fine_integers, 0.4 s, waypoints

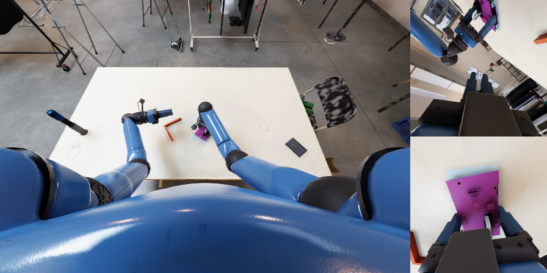R 542 -3 27, 0 -1 -100, -62 -79 1, 85. L 577 203 175, 31 -95 -9, 79 31 -54, 14. Base. Head 0 63. Camera 93 0 821, 45 0 -89, 0 -100 0
54215,-329,2720,29585,-10223,37,8452,57685,20272,17465,6227,17477,-13429,1407,0,0,0,3,11043

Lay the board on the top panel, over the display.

54228,-214,2052,29593,-10219,45,7456,57674,20262,17474,6236,17472,-13419,1408,-12,2,0,21,11043
